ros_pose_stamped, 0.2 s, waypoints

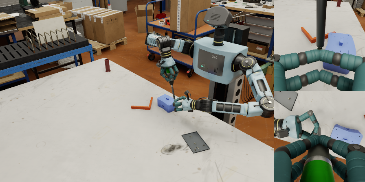R 448 -37 266, -2 23 -97, 17 -96 -23, 0, tips 19 -6 126, 19 6 127, -19 13 130, -19 -16 130. L 442 -7 104, 16 -94 -30, -98 -17 1, 0, tips 19 4 108, 19 -4 108, -19 -5 109, -19 5 108. Base. Camera 1352 833 929, -52 -69 -51, -78 63 -6
right_pose: {position: {x: 0.4479, y: -0.0370, z: 0.2661}, orientation: {x: -0.989, y: -0.086, z: -0.002, w: 0.118}}
right_gripper: {position: 0.0000}
right_thumb: {thumb_x: 0.0193, thumb_y: -0.0056, thumb_z: 0.1261}
right_index: {index_x: 0.0186, index_y: 0.0056, index_z: 0.1266}
right_middle: {middle_x: -0.0186, middle_y: 0.0132, middle_z: 0.1299}
right_ring: {ring_x: -0.0186, ring_y: -0.0158, ring_z: 0.1300}
left_pose: {position: {x: 0.4417, y: -0.0072, z: 0.1036}, orientation: {x: 0.618, y: -0.515, z: 0.452, w: 0.384}}
left_gripper: {position: 0.0000}
left_thumb: {thumb_x: 0.0185, thumb_y: 0.0044, thumb_z: 0.1076}
left_index: {index_x: 0.0186, index_y: -0.0040, index_z: 0.1079}
left_middle: {middle_x: -0.0186, middle_y: -0.0052, middle_z: 0.1087}
left_ring: {ring_x: -0.0186, ring_y: 0.0055, ring_z: 0.1085}
base: {forward: 0.0000, left: 0.0000, turn_left: 0.000}

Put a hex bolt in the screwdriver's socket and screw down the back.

right_pose: {position: {x: 0.4477, y: -0.0369, z: 0.2647}, orientation: {x: -0.989, y: -0.086, z: -0.002, w: 0.118}}
right_thumb: {thumb_x: 0.0181, thumb_y: 0.0096, thumb_z: 0.1166}
right_index: {index_x: 0.0186, index_y: -0.0217, index_z: 0.1066}
right_middle: {middle_x: -0.0186, middle_y: -0.0229, middle_z: 0.1042}
right_ring: {ring_x: -0.0186, ring_y: 0.0221, ring_z: 0.1040}
left_pose: {position: {x: 0.4414, y: -0.0071, z: 0.1031}, orientation: {x: 0.620, y: -0.513, z: 0.455, w: 0.382}}
left_thumb: {thumb_x: 0.0185, thumb_y: 0.0000, thumb_z: 0.1042}
left_index: {index_x: 0.0186, index_y: 0.0017, index_z: 0.1030}
left_middle: {middle_x: -0.0186, middle_y: 0.0031, middle_z: 0.1023}
left_ring: {ring_x: -0.0186, ring_y: -0.0027, ring_z: 0.1021}
base: {forward: 0.0001, left: 0.0005, turn_left: 0.000}
